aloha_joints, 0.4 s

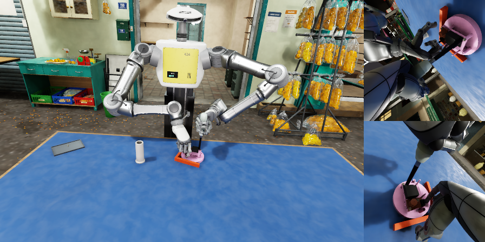R joints 46 26 -76 114 22 -78 65, 502 48 28, -10 -5 -99, 86 50 -11, 42, tips 12 10 131, 16 90 132, 7 47 80, -11 43 71. L joints 69 60 -122 125 -53 -68 41, 550 153 176, 98 14 -12, -12 99 11, 0, tips 19 -52 132, 17 -65 134, 7 -40 77, -10 -36 72. Torso joints 725. Base. Camera 1391 39 628, -90 -1 -43, -3 100 5
[1.202, 1.051, -2.130, 2.182, -0.926, -1.185, 0.715, 0.00, 0.019, -0.052, 0.132, 0.017, -0.065, 0.134, 0.007, -0.040, 0.077, -0.010, -0.036, 0.072, 0.800, 0.459, -1.333, 1.989, 0.383, -1.363, 1.129, 0.41, 0.012, 0.010, 0.131, 0.016, 0.090, 0.132, 0.007, 0.047, 0.080, -0.011, 0.043, 0.071, 0.725, 0.000, 0.000, 0.000]

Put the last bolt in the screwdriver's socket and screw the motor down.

[1.206, 1.059, -2.126, 2.190, -0.927, -1.185, 0.714, 0.00, 0.019, -0.055, 0.132, 0.017, -0.064, 0.133, 0.007, -0.042, 0.075, -0.010, -0.040, 0.066, 0.803, 0.452, -1.337, 1.966, 0.414, -1.367, 1.121, 0.46, 0.012, 0.010, 0.131, 0.016, 0.101, 0.133, 0.007, 0.047, 0.080, -0.011, 0.043, 0.071, 0.724, 0.000, 0.000, 0.000]
